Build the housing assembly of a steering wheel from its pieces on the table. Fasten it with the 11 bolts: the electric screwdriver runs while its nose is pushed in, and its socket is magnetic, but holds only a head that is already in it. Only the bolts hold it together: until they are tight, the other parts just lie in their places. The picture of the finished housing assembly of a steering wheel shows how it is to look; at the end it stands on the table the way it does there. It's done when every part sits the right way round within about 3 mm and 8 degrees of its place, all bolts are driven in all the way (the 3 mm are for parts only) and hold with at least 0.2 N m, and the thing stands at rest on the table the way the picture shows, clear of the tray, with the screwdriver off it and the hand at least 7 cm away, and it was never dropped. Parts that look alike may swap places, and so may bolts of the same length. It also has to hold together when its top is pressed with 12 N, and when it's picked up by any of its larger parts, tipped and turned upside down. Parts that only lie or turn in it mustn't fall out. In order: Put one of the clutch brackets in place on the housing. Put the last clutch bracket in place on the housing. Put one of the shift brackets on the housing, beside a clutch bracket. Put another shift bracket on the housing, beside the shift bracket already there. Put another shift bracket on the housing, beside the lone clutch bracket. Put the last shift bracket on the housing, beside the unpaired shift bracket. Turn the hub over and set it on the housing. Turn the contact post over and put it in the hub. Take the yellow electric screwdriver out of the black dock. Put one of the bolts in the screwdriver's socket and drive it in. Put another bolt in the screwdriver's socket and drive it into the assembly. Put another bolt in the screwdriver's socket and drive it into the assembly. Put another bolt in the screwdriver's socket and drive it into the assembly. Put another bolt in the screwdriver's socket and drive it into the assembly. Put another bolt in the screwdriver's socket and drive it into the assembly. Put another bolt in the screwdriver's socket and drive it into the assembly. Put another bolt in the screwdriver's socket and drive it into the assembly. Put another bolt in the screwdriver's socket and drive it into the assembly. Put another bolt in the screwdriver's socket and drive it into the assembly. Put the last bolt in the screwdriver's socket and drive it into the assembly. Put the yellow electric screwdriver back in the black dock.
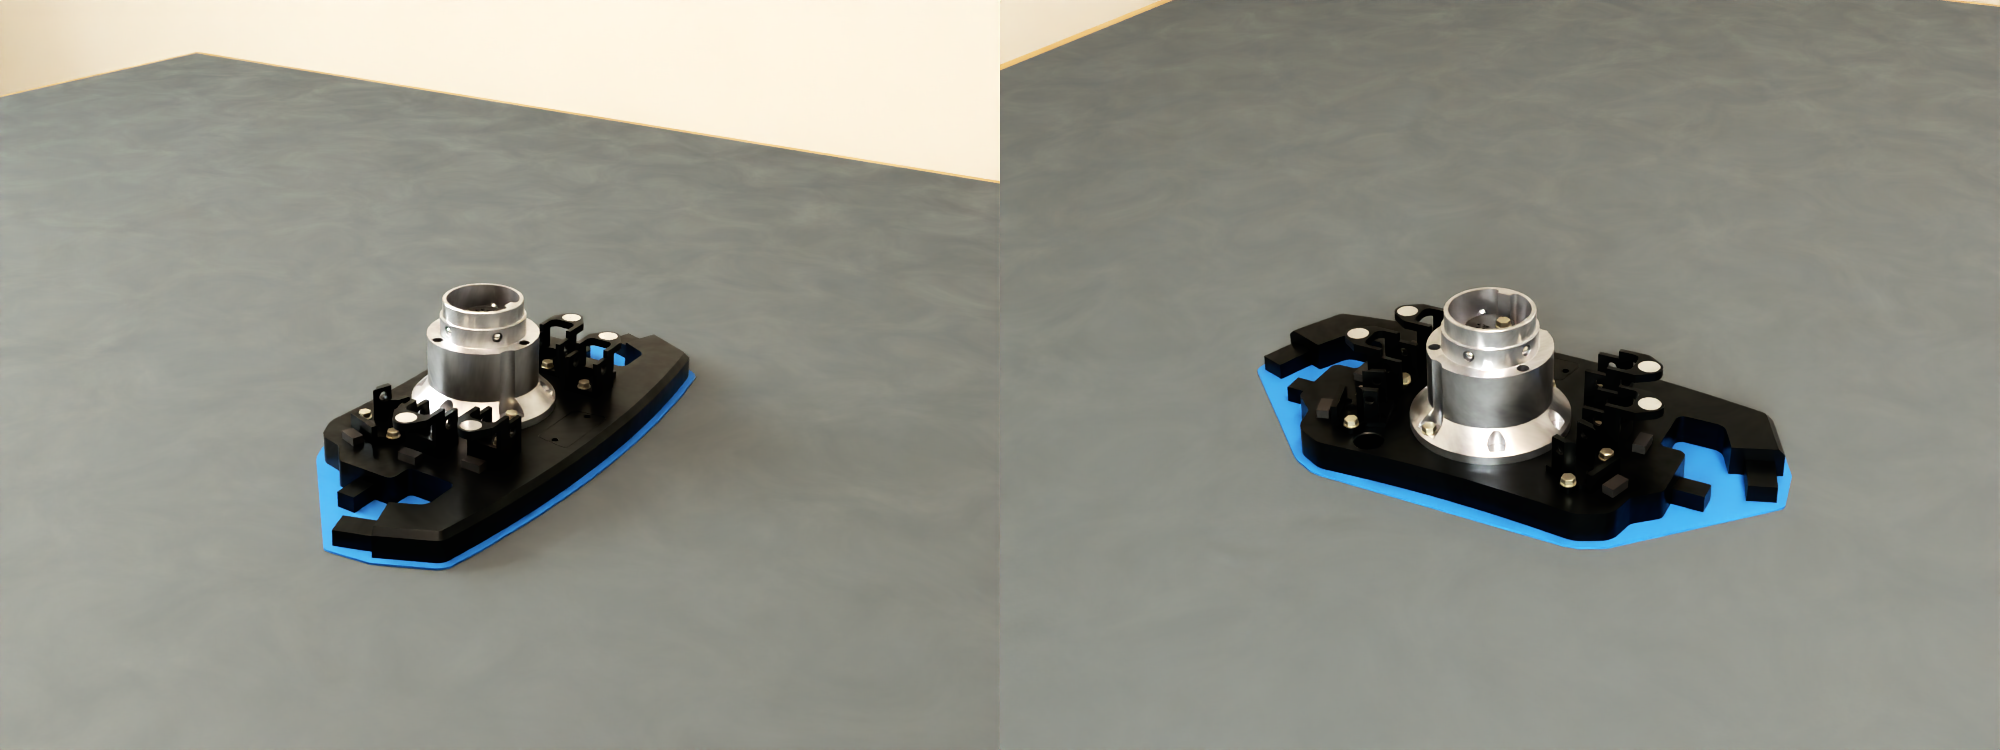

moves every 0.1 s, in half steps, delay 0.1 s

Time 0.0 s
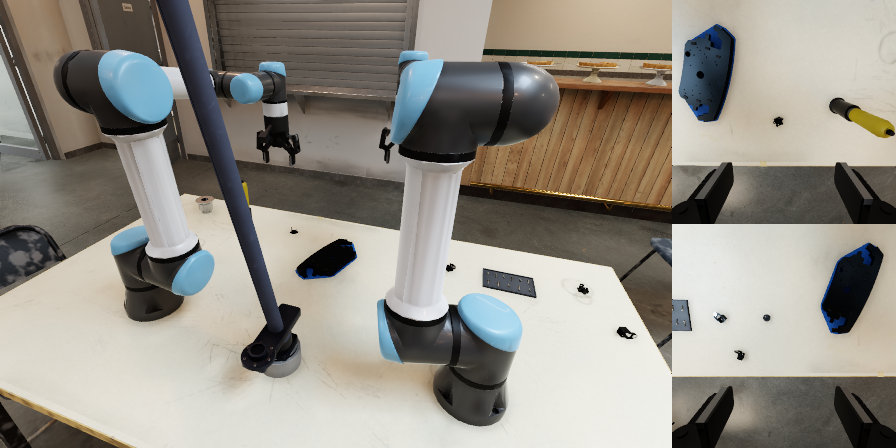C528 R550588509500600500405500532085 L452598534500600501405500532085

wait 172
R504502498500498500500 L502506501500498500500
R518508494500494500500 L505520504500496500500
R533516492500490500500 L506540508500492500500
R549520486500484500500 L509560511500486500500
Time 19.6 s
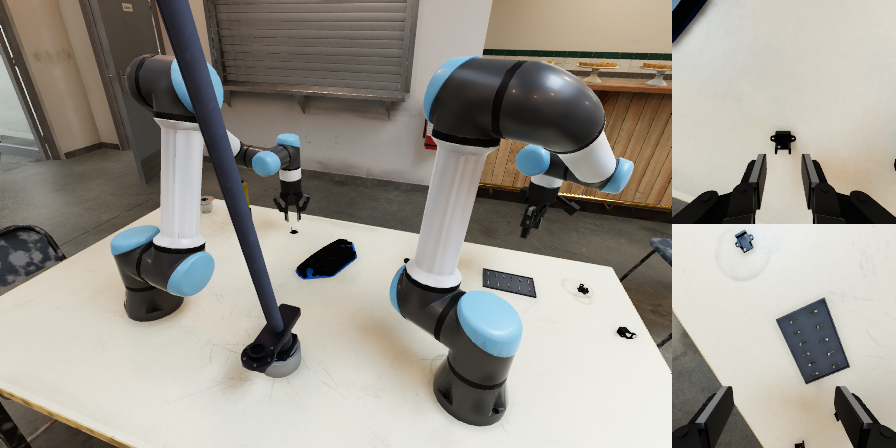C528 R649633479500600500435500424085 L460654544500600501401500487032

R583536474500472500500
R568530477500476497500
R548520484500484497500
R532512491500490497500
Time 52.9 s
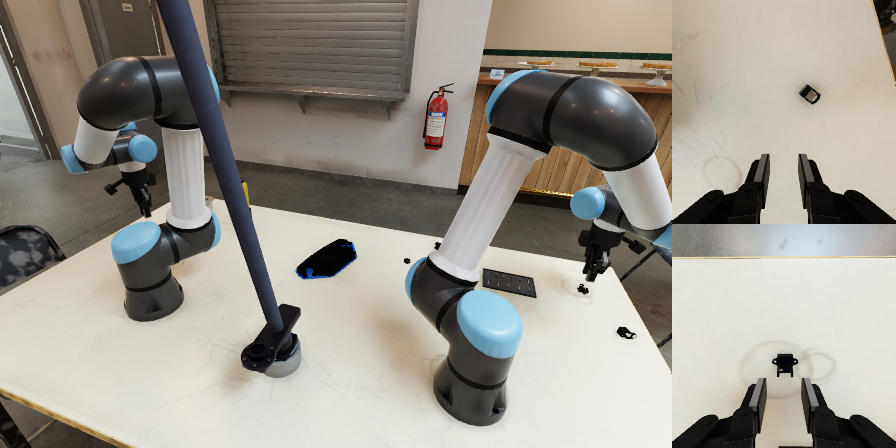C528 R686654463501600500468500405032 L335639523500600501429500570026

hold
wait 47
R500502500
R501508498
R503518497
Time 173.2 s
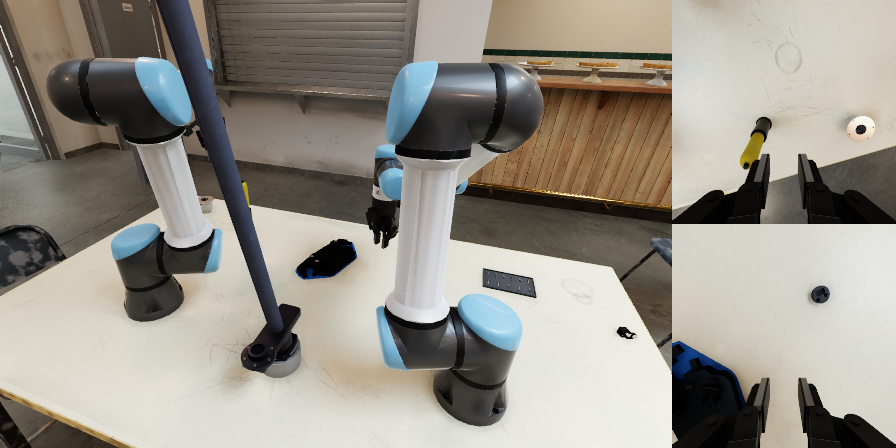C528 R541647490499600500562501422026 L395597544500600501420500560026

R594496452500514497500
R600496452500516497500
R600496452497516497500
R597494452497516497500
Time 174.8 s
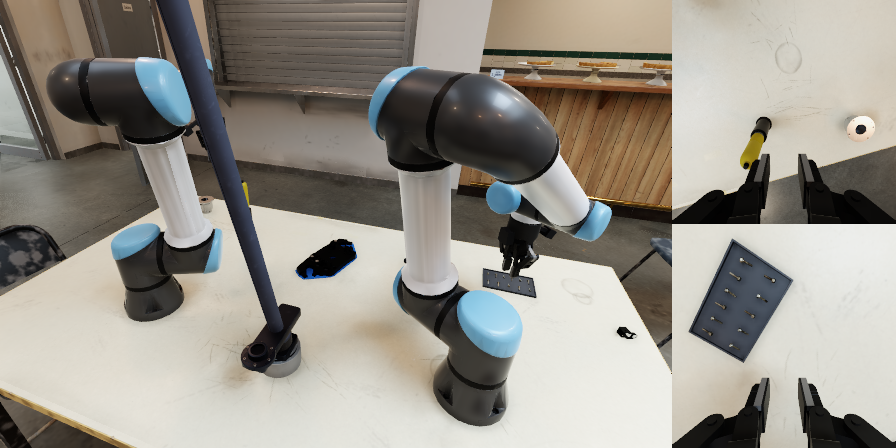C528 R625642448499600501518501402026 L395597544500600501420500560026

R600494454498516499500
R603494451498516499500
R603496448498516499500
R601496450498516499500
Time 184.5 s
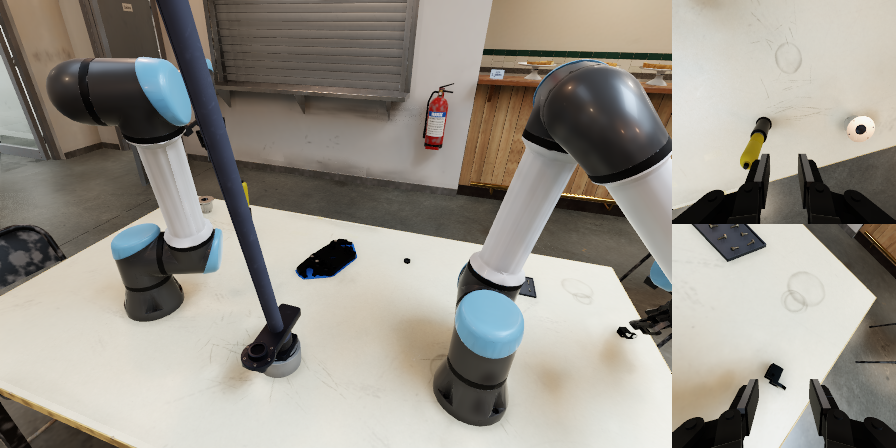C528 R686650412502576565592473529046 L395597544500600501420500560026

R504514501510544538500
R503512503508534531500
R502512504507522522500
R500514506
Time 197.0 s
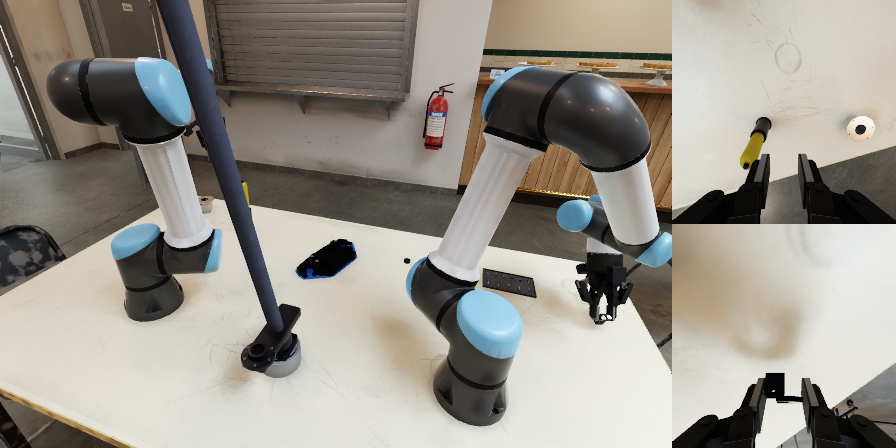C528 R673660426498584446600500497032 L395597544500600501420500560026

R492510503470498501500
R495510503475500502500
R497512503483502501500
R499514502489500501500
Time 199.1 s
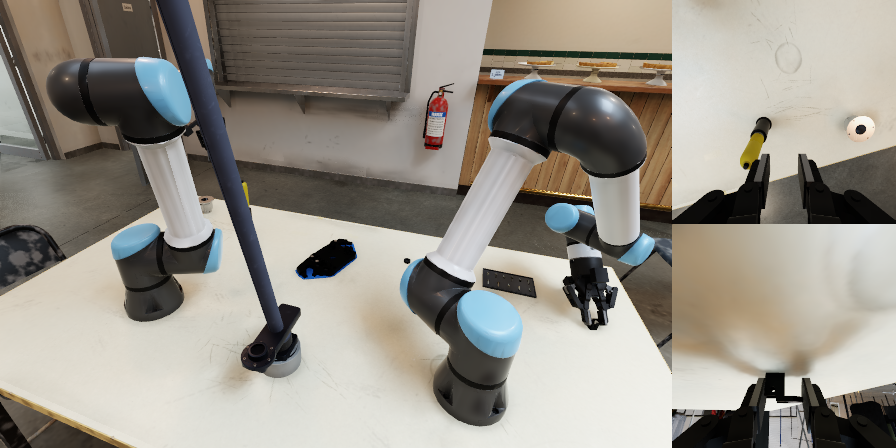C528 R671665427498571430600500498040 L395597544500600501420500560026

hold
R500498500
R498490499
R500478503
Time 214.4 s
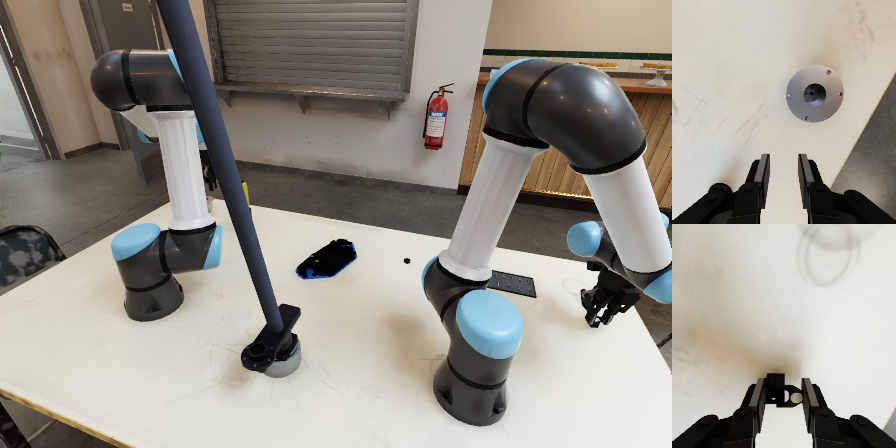C528 R671660425500600500600500498032 L377637576500600500495500600026

R441454531500490500500
R418466543499486502500
R406474548499484502500
R406480548500484503500
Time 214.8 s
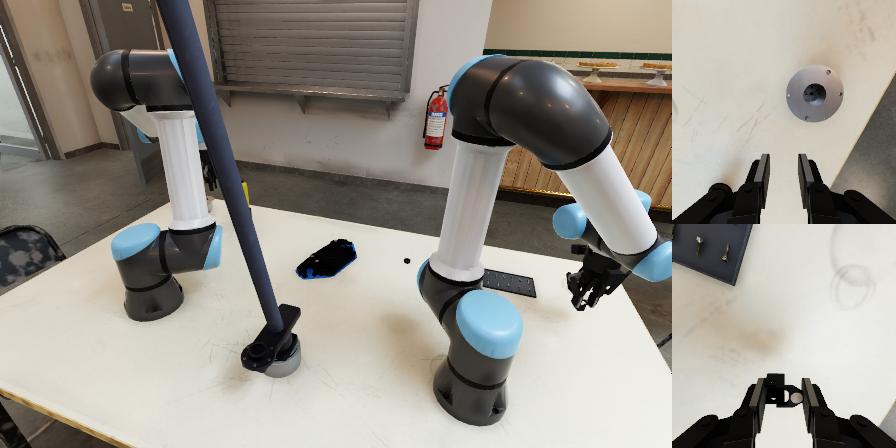C528 R657651432501600500600499506032 L377637576500600500495500600026

R403484551502484501500
R403488551502484501500 L500500500
R406490548500484503500
R406490548500484503500
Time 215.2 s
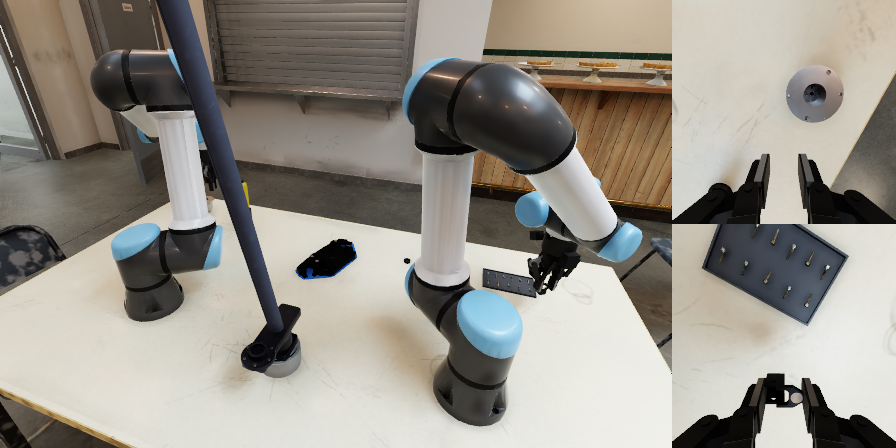C528 R636648443501600500598499518032 L377637576500600500495500600026

R402492553502484501500
R405492552502484501500
R405490552502484501500
R411490548502486504500
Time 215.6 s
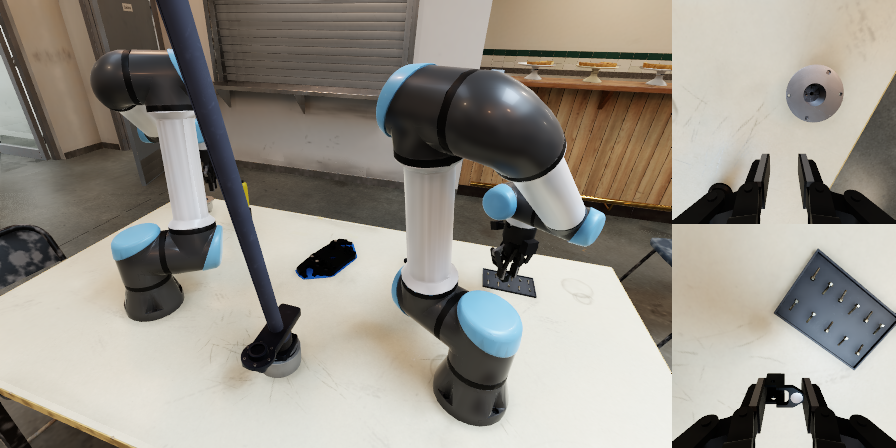C528 R617646453501600499596499529032 L377637576500600500495500600026

R409492548502484504500
R403496551502484501500
R402498550502484501500
R404496550500484503500
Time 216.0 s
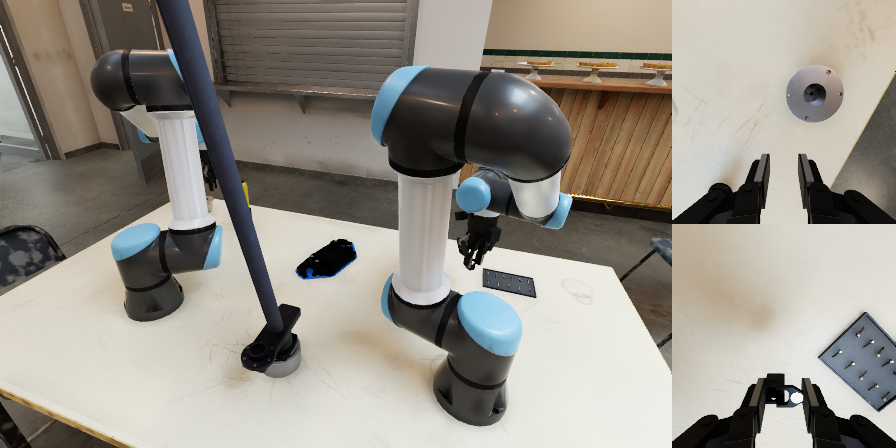C528 R594644465501600499591499541032 L377637576500600500495500600026

R406496551500484503500
R409500551500484503500
R406500551503484503500
R406500551503484503500
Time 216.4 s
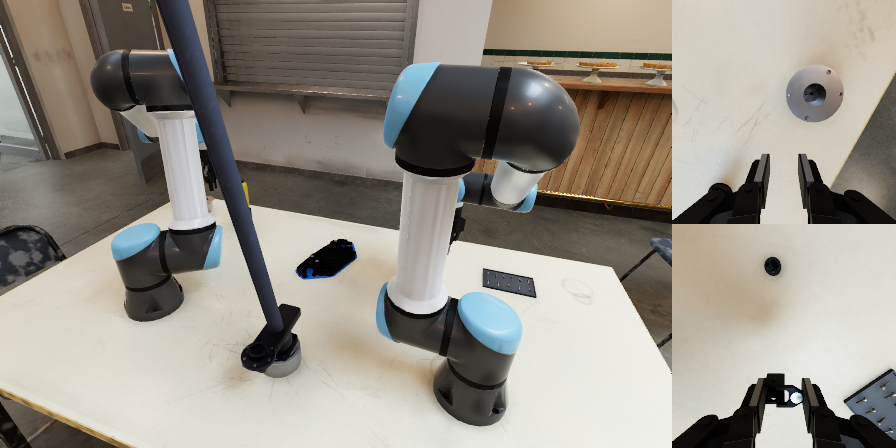C528 R573643475500600499585500552032 L377637576500600500495500600026

R406500551502484501500
R403502551500484503500
R404502550500484503500
R403504551500484503500
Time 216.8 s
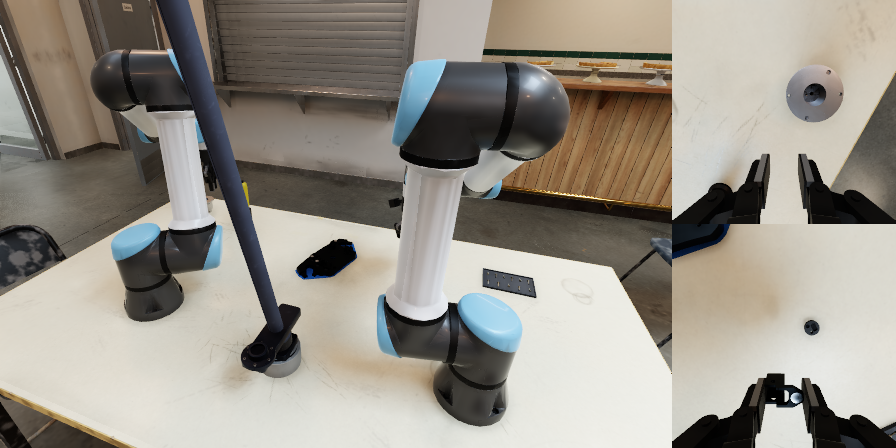C528 R552643486500600499578500562032 L377637576500600500495500600026

R403508551503484503500
R402510550503484503500
R403510548502484501500
R404510550500484503500
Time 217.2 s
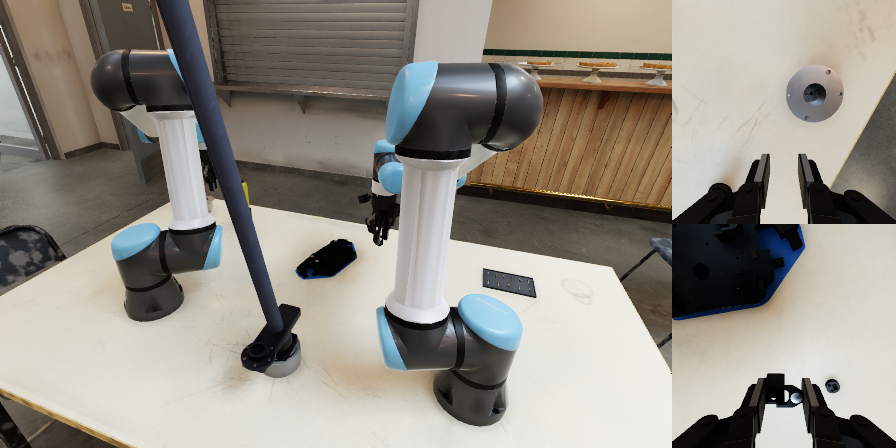C528 R531645496500600499570500571032 L377637576500600500495500600026

R405516552500484503500
R410520549502486501500
R426526539502488501500
R451530529503492503500
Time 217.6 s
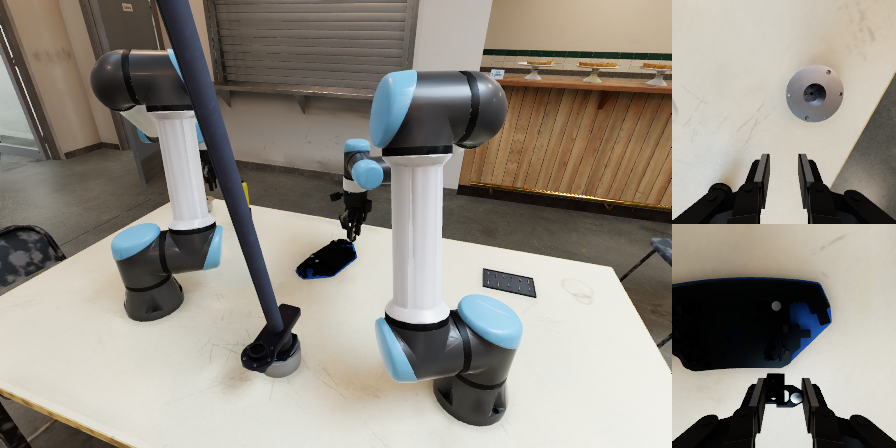C528 R513648506500600499563501578032 L377637576500600500495500600026

R476530519
R492524509502498501500
R500514503
hold
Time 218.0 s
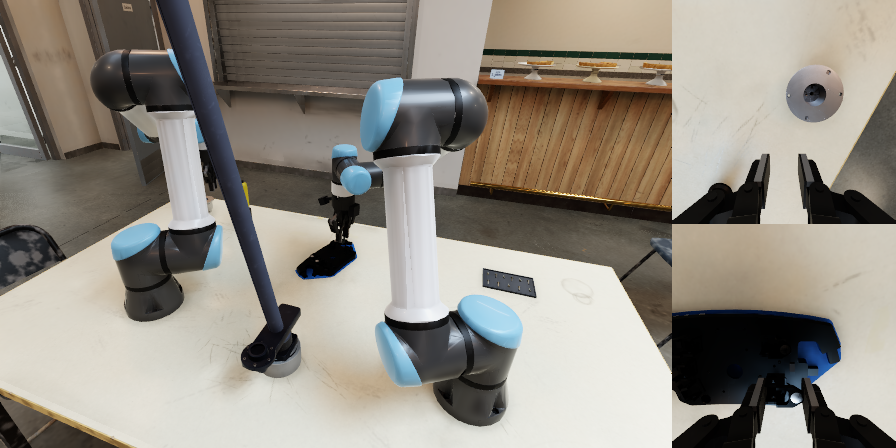C528 R506654510500600500559501581032 L377637576500600500495500600026

hold
hold
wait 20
R499504502
R500514503
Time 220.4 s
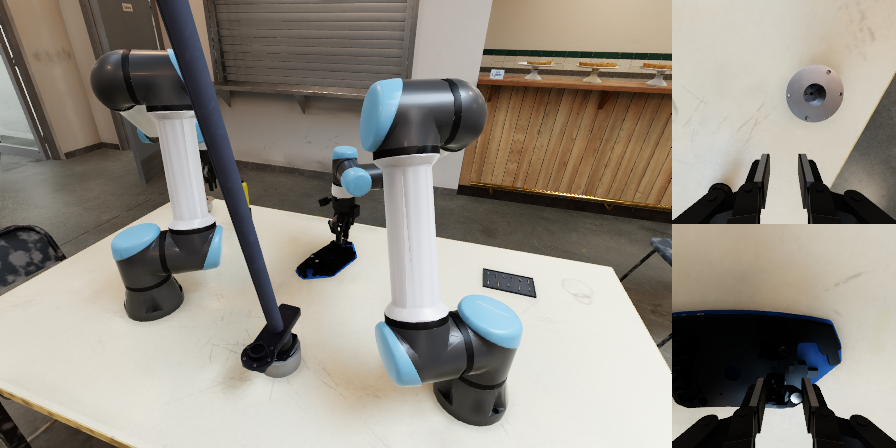C528 R506654510499600500559500581032 L377637576500600500495500600026

R500522503
R500526500
R500524500
R500518500
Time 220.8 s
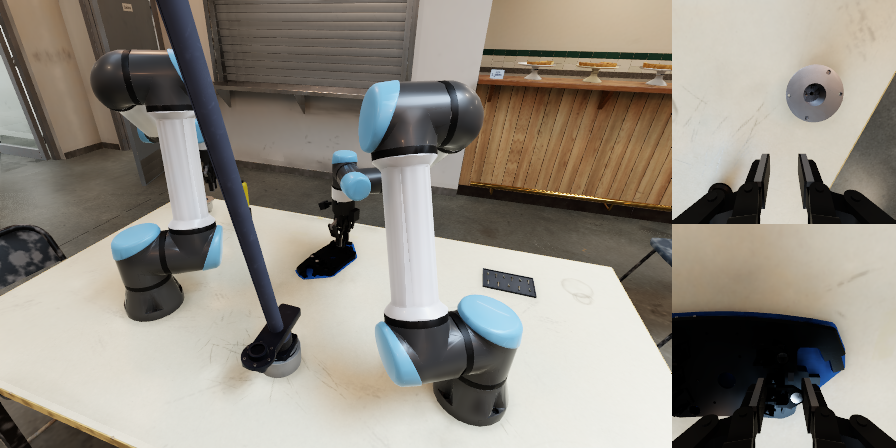C528 R506659510500600500559501580032 L377637576500600500495500600026

R499510502
R499506502
R500506500
hold
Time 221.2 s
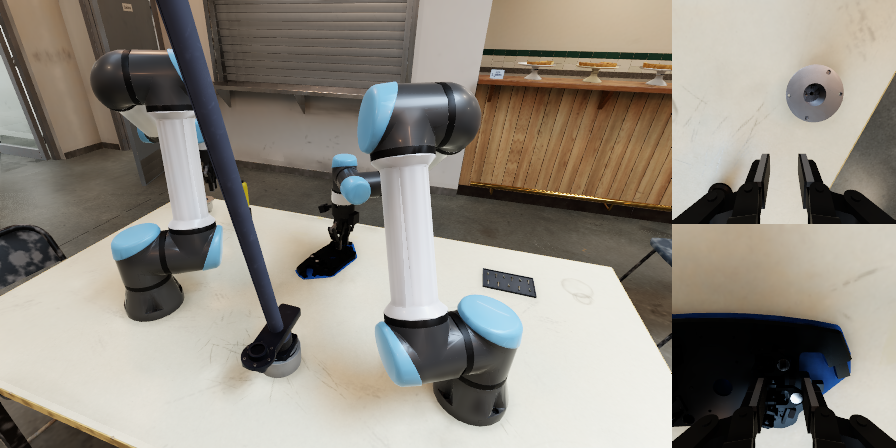C528 R505660510499600500559501581032 L377637576500600500495500600026

hold
hold
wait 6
R500502500500500500515
R500500500500500500508
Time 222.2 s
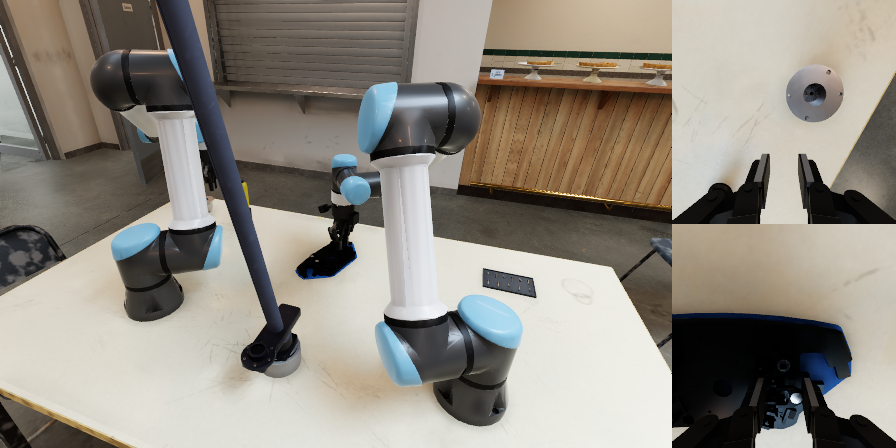C528 R505660510499600499559501581032 L377637576500600500495500600026

hold
hold
hold
R500494500
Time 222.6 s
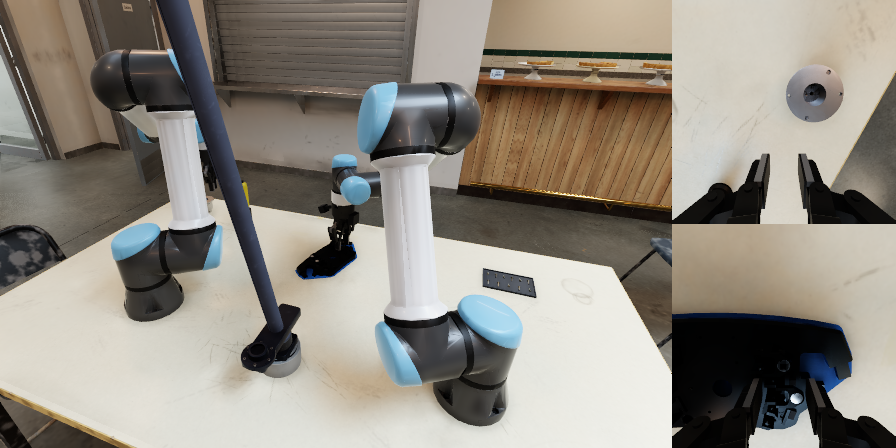C528 R505660510499600499559501581040 L377637576500600500495500600026

R500488500
R500474500
R502458501
R500458503
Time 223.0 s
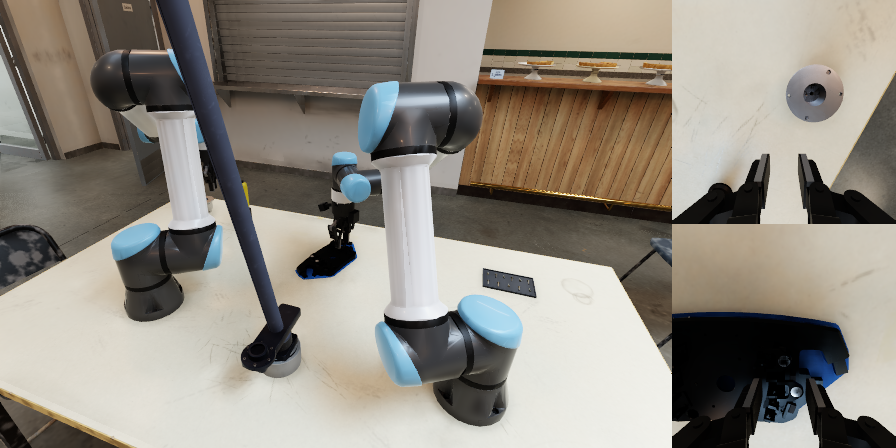C528 R505658510499600500559501581040 L377637576500600500495500600026

R499470502
R498486499
R500494500
hold
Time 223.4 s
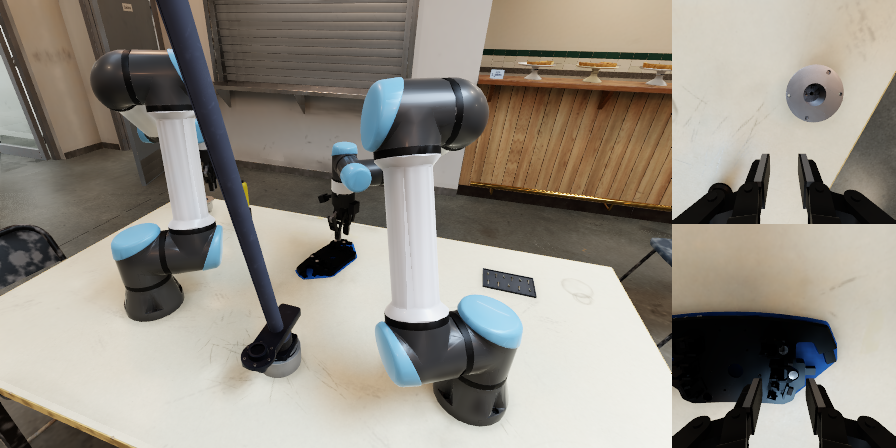C528 R505651510499600500559501581040 L377637576500600500495500600026

hold
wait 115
L496502502500500500540
L489504506500500500540
L480506511500500500540
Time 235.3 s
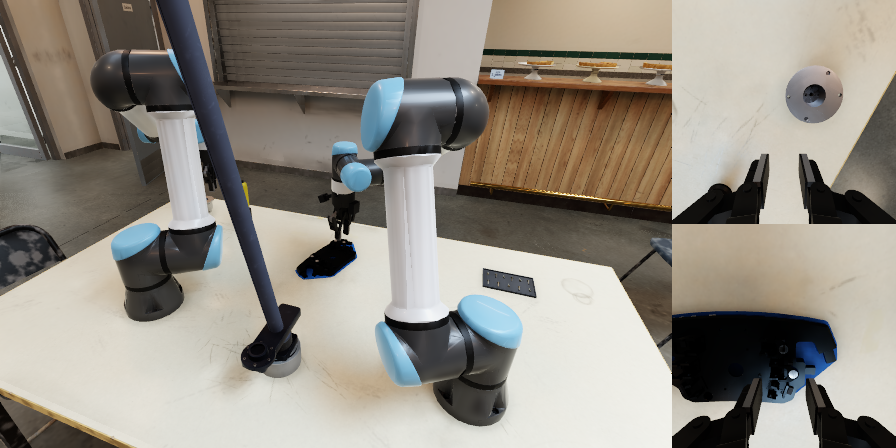C528 R505651510499600500559501581040 L376638577500600500495500600056

L467506519500498500530
L458508527
L451514532500498500500
L453520530502496501500
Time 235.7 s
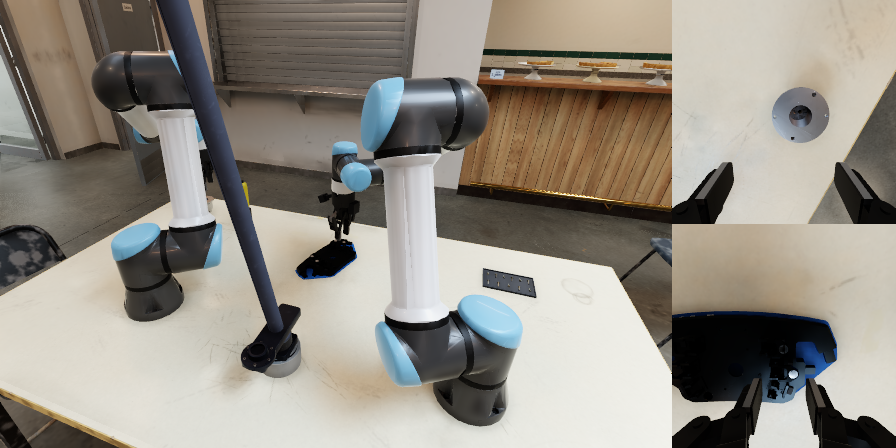C528 R505651510499600500559501581040 L367640582500600500493500600085

L467528519
L482530511
L495524503
L500514500
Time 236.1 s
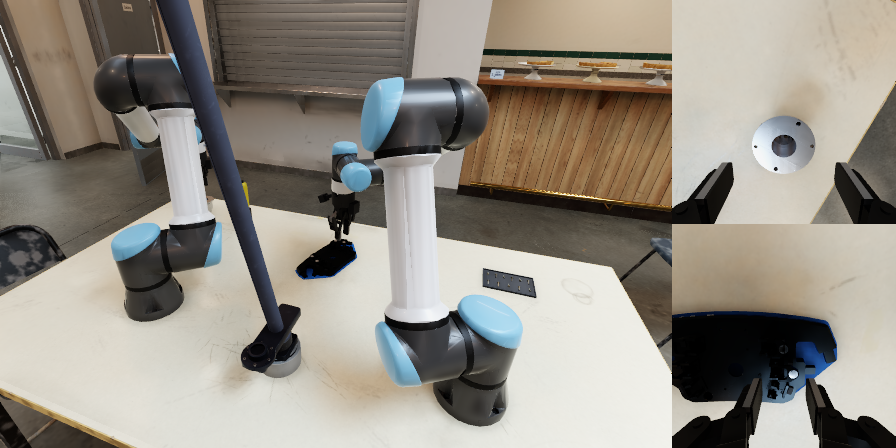C528 R505651510499600500559501581040 L363646585500600500492500600085

hold
hold
hold
hold
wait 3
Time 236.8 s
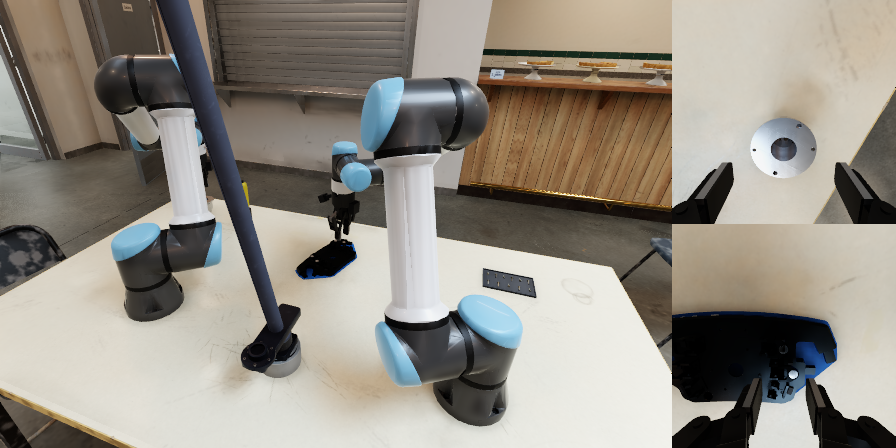C528 R505651510499600500559501581040 L363646585499600501492499600085

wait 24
L500502500
L500508500
L501516498498498499500
L501526498
L498536499
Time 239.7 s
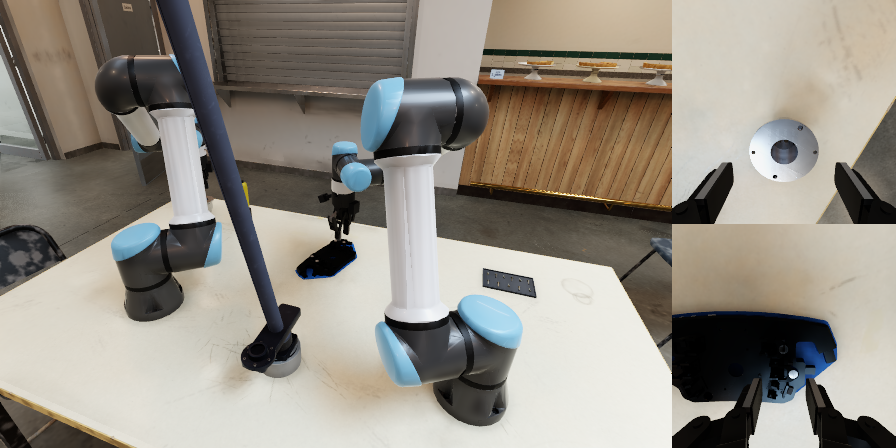C528 R505651510499600500559501581040 L363649585500600500491500600085

L497538500
L499528502
L500516500503500500500
L500510497
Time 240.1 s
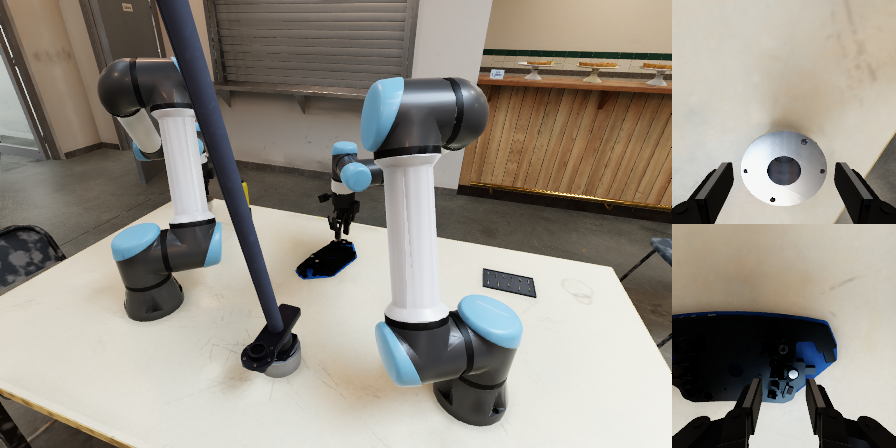C528 R505651510499600500559501581040 L363656585500600500491500600085

hold
L500502500
L502502501500500500460
L502502501500500500460
